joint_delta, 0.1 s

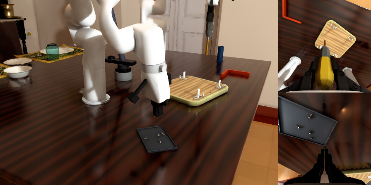R joints 65 -15 -88 146 -10 35 101, 424 -447 79, 5 14 -99, -90 44 2, 2. L joints 67 -5 -32 101 -3 84 51, 439 82 356, 0 -1 -100, 26 -96 0, 31. Camera 765 -1201 454, -45 82 -35, 88 48 0

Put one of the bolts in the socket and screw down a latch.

R484419520513462508382498 L503520506481511501507469
